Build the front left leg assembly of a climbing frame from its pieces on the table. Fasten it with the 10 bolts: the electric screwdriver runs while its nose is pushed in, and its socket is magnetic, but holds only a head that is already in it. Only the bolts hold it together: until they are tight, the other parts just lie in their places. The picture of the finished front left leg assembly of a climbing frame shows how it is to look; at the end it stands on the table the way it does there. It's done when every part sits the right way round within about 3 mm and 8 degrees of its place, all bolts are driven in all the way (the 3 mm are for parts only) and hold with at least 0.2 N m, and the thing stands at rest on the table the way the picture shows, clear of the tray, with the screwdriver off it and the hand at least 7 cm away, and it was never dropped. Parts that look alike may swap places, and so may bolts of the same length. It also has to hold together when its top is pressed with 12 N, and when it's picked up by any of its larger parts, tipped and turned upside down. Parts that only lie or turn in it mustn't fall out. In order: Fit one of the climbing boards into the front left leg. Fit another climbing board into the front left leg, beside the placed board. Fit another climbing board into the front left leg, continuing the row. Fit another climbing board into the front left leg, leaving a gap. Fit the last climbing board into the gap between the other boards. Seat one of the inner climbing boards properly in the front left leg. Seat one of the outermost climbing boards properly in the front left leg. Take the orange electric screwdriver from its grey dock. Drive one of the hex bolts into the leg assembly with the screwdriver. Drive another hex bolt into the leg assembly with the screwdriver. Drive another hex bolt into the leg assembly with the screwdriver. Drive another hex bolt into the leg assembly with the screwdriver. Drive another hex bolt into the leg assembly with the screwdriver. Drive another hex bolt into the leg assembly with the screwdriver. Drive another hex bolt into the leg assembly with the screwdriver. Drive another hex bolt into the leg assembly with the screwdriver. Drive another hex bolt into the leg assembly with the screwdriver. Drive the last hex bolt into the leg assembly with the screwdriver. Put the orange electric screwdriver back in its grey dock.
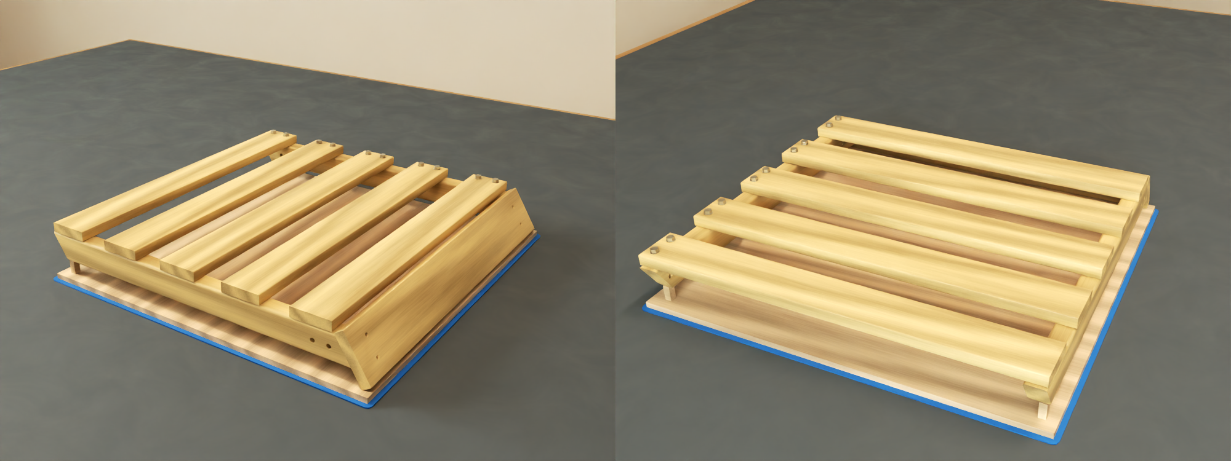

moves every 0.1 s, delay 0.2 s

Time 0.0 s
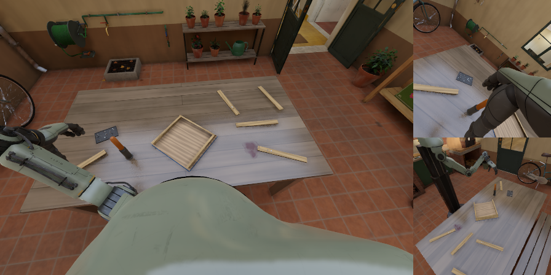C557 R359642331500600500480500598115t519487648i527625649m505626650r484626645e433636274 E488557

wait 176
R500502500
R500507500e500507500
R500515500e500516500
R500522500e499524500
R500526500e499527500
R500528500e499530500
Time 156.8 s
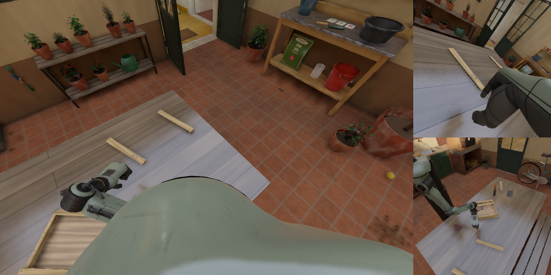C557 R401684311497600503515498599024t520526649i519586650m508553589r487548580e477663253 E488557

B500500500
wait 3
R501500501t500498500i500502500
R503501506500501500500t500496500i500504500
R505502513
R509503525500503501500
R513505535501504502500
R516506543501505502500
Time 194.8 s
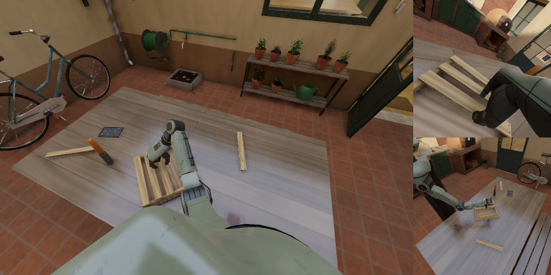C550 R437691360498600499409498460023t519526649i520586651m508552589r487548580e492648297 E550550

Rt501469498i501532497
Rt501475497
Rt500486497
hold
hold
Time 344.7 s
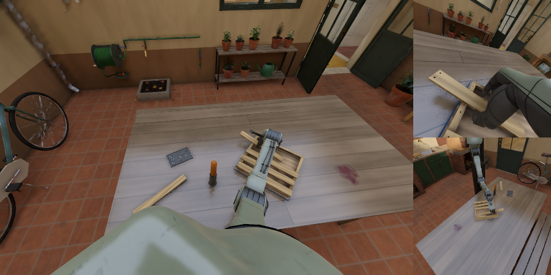C550 R588700406486598512561499579028t519524649i520589650m508553590r487548580e541647295 E550550

hold
Rt500502500
Rt500506500i500496500
hold
Rt500505500i500496500
Rt500504500i500496500
Rt500504500i500496500
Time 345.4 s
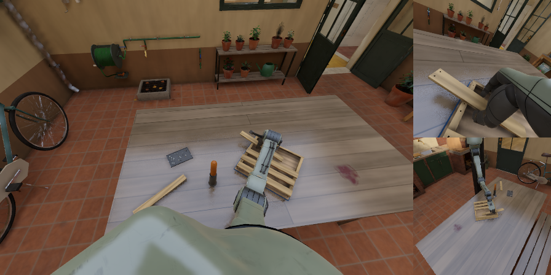C550 R588700405486598512561499579020t520529649i520585650m508553590r487548580e541647295 E550550

Rt500504500i500496500
Rt500501500i500499500
Rt500506498i500494498m500500498r500500498
Rt501512497i501489497m500499496r500500496
Rt501514496i502487497
Rm500500496r500500496
Rm500500496r500500497
Rm500500496r500500497
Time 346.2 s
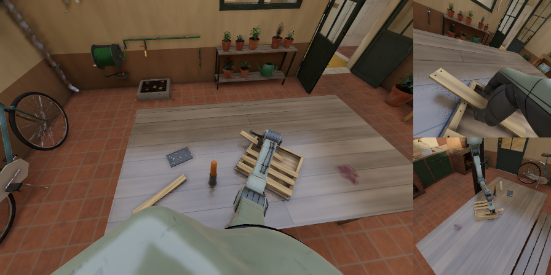C550 R588700405486598512561499579015t520533648i520582649m508552586r487548577e541647294 E550550

Rt501512497i501487497m500500496r500501497
Rm500500496r500501497
Rm500500496r500501497
Rm500500497r500501497
Rm500501497
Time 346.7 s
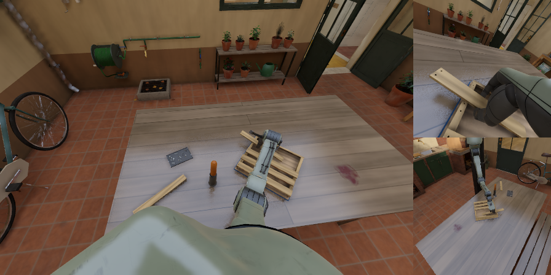C550 R588700405486598512561499579015t520534648i520582650m508552580r487549572e541647295 E550550

Rr500501498
Rm500502499r500502498
hold
R500498500
R500496500
R500493500
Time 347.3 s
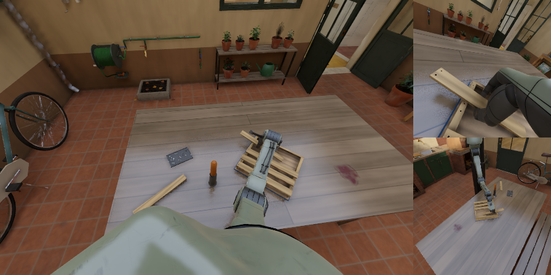C550 R588700405486598512561499579015t520533648i520582650m508554576r487552567e541647295 E550550

R500489500
R500484500
R500482500
R500483501
R500487501
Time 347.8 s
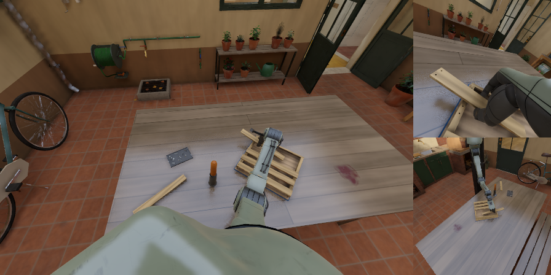C550 R588696405486598512561499579016t520533648i520582650m508554576r487552567e541647295 E550550

R500491500
R500495500
R501497500
hold
hold
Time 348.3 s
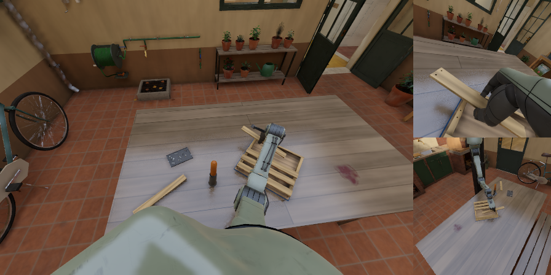C550 R588689406486598512561499579016t520534648i520582650m508554576r487552567e541646295 E550550

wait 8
Rt500512497
hold
hold
Rt501512497
hold
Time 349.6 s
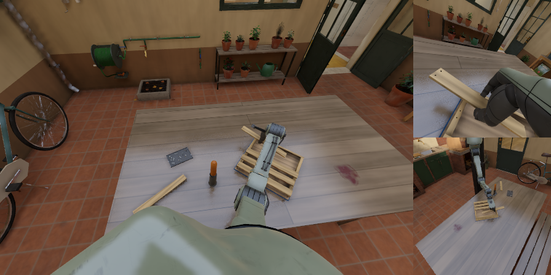C550 R588689406486598512561499579016t519534648i520582650m508554576r487552567e541646296 E550550

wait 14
Rt502512497
hold
hold
hold
hold
Rt501512497
